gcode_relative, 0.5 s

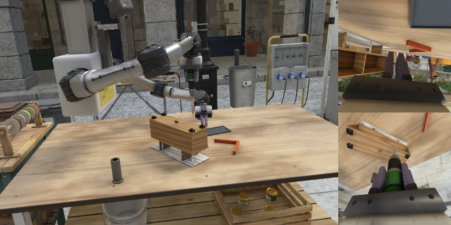R 508 -23 373, 0 0 -100, 99 -15 0, 33. L 561 172 80, 6 -75 -66, 100 8 0, 9. Base. Camera 564 -1317 629, -13 94 -30, 99 11 -6

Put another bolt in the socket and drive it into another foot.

T1 G91 G1 X1.1 Y-101.9 Z10.4 A0.2 B0.0 C-27.3 S0.5
T2 G91 G1 X47.9 Y75.7 Z-12.8 A38.0 B4.1 C19.5 S9.6
